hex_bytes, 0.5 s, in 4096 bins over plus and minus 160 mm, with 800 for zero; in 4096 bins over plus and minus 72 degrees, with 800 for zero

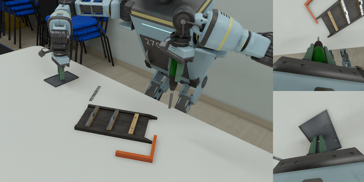R -324 678 1267, 0 100 1, -58 -1 81, 7. L 172 450 906, 0 100 0, -53 0 85, 31. Base. Camera 1461, 4 50 87, 100 -8 0

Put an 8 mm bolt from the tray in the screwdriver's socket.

809807863800800800EC0800800800800800800FFF800800800
